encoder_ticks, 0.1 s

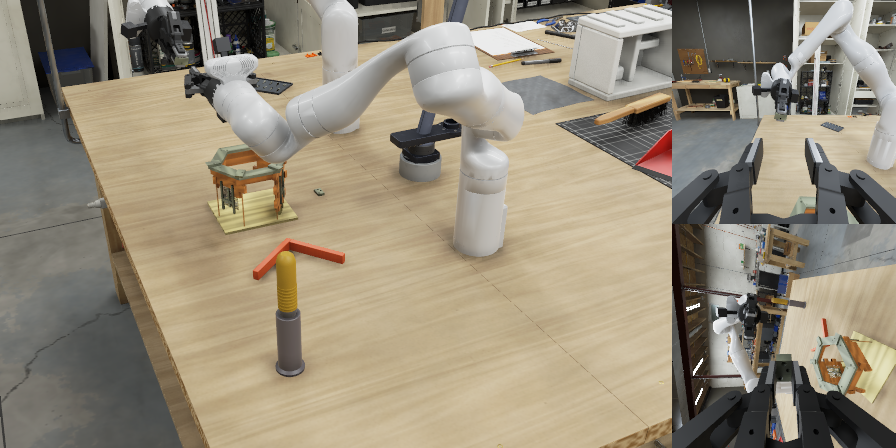R joints -26 39 -17 97 -62 82 53, 518 -156 318, -1 97 -26, 17 -26 -95, 15. L joints -41 62 -65 104 -54 48 130, 510 55 345, 0 -100 0, -100 0 0, 44. Camera 864 1395 827, -36 -78 -51, -91 42 0
1748,2490,1850,3154,1339,2976,2646,15,1580,2749,1312,3228,1428,2590,3525,44

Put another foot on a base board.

1772,2513,1811,3206,1248,2952,2651,0,1580,2749,1312,3229,1428,2590,3525,45
